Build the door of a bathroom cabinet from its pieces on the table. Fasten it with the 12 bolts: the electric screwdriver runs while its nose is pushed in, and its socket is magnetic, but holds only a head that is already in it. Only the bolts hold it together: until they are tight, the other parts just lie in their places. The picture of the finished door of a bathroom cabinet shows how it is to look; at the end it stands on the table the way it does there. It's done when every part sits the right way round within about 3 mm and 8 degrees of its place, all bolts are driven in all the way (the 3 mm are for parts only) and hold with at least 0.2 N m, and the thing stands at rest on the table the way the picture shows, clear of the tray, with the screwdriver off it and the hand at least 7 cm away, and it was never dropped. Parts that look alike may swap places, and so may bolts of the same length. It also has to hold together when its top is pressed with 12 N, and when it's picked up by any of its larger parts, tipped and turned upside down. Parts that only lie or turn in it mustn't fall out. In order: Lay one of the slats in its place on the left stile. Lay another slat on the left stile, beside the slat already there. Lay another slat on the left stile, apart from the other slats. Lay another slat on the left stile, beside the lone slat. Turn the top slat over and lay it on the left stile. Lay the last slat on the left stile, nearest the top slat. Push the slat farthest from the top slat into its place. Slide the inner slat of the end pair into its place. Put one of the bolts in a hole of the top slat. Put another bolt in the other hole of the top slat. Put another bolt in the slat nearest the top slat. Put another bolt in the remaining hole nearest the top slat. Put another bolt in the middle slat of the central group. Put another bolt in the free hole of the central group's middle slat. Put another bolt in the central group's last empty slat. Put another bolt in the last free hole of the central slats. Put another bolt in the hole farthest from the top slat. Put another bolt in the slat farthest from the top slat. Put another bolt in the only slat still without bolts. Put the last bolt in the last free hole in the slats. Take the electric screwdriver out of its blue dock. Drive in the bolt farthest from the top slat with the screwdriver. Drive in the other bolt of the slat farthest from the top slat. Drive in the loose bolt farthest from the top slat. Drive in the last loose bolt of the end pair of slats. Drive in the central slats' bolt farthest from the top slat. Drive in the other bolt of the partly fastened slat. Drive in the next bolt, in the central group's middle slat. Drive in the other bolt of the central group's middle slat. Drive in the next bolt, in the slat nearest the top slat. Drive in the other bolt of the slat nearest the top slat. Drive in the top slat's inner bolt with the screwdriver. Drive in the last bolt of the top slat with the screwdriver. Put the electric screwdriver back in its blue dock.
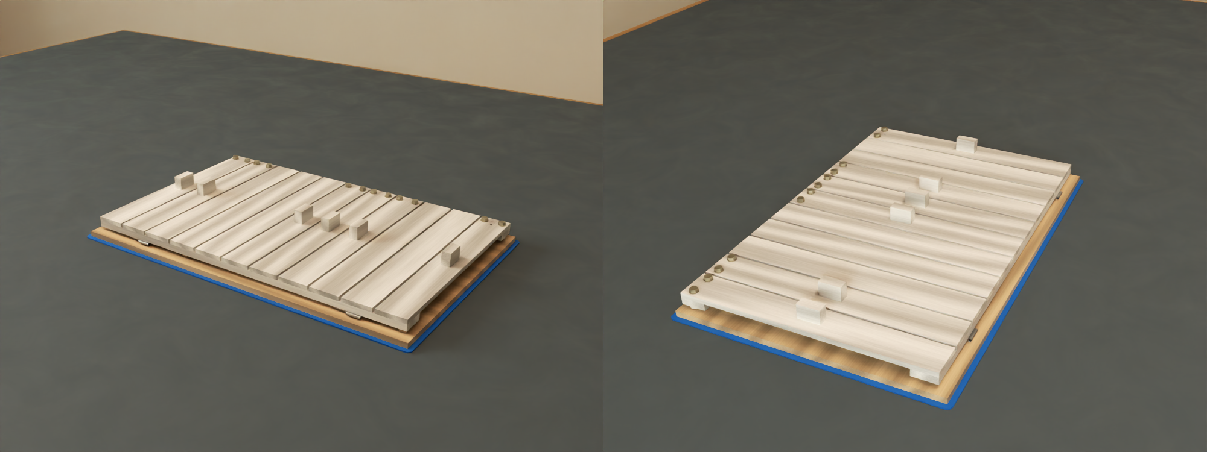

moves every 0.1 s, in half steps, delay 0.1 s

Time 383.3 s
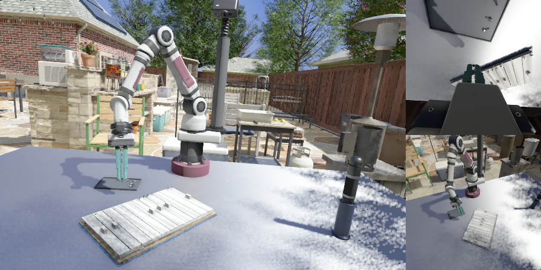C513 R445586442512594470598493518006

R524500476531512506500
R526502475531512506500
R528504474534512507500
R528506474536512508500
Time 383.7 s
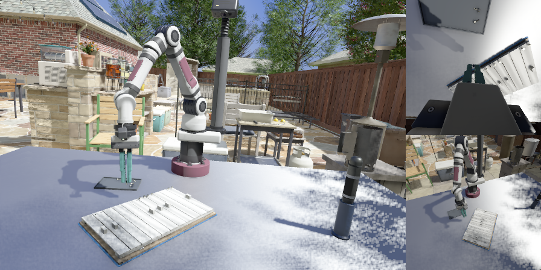C513 R450586437507599490599494510006

R528508474536512508500
R529510476535512509500
R527514477532512508500
R523520479527510506500
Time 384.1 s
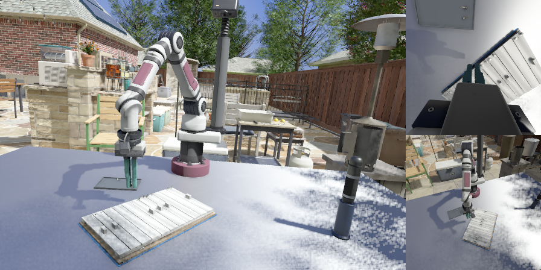C513 R456587432501599516600499501006

R517524484519506503500
R511522491512504503500
R506518495507502501500
R502512499
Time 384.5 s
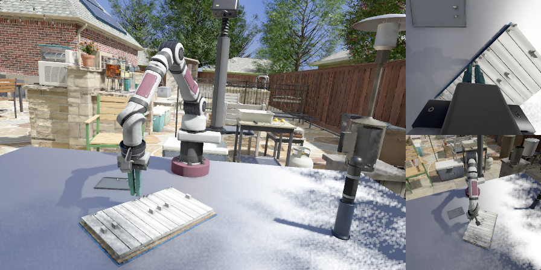C513 R460591428499595531600503495006

hold
R500502500
hold
hold
hold
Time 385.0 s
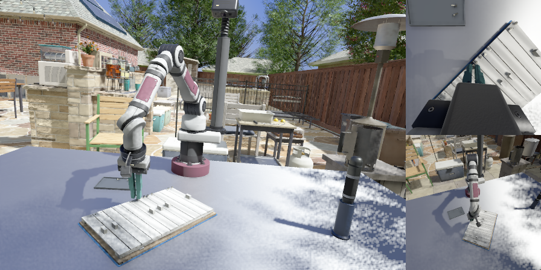C513 R460593428499595532600503495006

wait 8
R500504500
R500506500
R499508498
R499508498
hold
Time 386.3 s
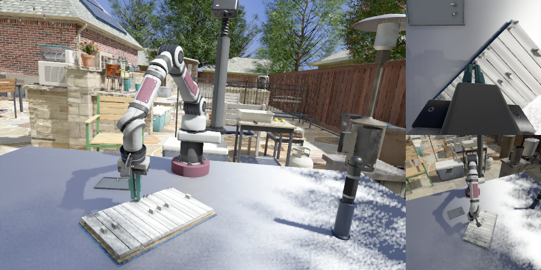C513 R460594428499595532600503495006

hold
hold
hold
hold
R500500500
